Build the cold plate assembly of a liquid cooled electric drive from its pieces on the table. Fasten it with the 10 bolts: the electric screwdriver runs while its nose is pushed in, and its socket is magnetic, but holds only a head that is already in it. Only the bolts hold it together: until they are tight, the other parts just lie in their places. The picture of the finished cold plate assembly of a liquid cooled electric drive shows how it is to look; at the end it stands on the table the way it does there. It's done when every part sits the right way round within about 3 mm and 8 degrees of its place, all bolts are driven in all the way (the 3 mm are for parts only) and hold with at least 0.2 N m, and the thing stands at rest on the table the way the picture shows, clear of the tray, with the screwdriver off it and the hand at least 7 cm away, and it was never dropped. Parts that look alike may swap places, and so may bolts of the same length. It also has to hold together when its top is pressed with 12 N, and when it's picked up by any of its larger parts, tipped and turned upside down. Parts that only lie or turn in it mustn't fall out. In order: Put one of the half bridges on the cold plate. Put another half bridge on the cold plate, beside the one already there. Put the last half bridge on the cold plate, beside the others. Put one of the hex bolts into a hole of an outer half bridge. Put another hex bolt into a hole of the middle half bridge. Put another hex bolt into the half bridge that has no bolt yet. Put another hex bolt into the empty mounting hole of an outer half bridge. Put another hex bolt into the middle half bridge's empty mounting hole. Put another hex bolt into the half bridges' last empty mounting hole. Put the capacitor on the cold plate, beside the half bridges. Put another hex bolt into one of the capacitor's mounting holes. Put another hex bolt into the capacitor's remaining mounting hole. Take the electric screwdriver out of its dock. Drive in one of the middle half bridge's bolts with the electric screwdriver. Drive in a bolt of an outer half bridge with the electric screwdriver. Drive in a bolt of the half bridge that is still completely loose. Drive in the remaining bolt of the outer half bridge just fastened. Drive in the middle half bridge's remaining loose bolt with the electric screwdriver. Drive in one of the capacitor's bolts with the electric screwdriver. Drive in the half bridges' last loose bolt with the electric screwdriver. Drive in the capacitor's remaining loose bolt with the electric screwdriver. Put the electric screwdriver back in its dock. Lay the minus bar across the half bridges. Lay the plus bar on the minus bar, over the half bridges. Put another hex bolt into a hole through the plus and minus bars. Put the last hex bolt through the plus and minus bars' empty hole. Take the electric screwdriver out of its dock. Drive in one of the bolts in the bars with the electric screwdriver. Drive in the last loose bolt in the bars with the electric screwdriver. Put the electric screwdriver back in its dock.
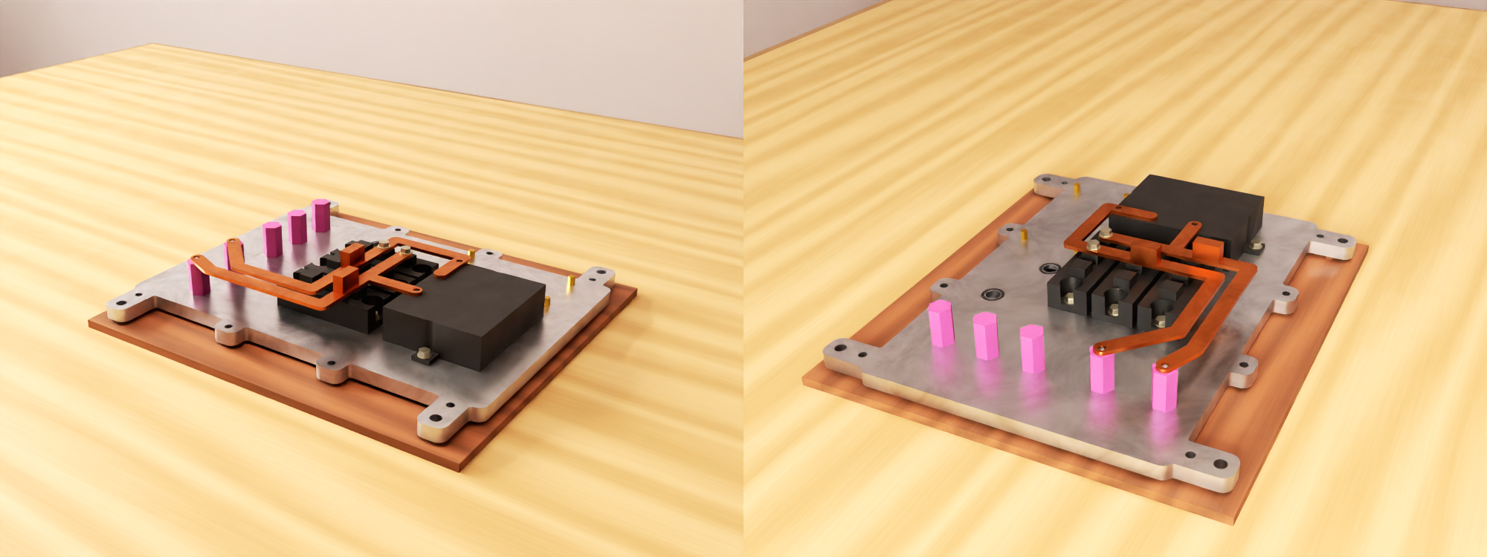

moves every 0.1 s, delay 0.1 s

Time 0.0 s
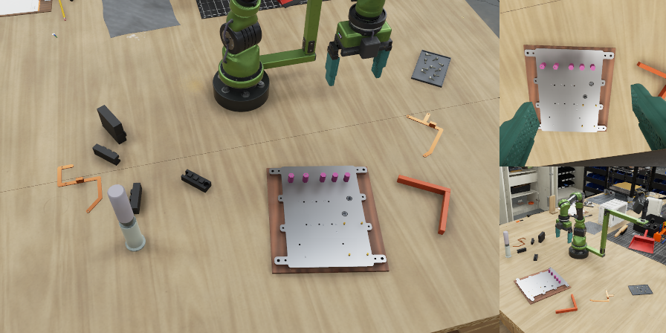C553 R556674443500600500597500524094e507628502

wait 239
R499496500
R498493500
R493493498499498500500
R487494496498496500500
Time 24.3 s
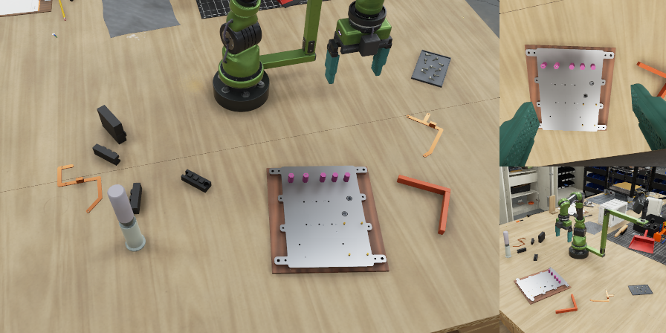C553 R555672443500600500597500525094e506628503

R478498494498493499500
R470503492497490499500
R463511487496488498500
R458518484495486498500
